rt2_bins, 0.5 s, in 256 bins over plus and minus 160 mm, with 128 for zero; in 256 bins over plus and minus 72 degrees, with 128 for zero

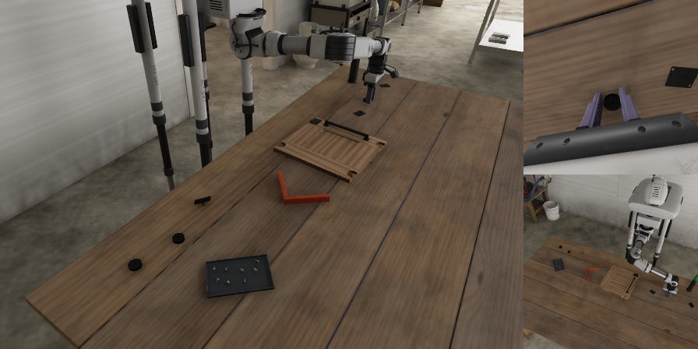R 628 350 17, 0 -1 -100, 1 -100 1, 29. Base. Camera 1027 -1084 672, -44 66 -60, 83 56 0

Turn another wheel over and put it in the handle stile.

0 152 79 166 128 128 127 192 128 128 128
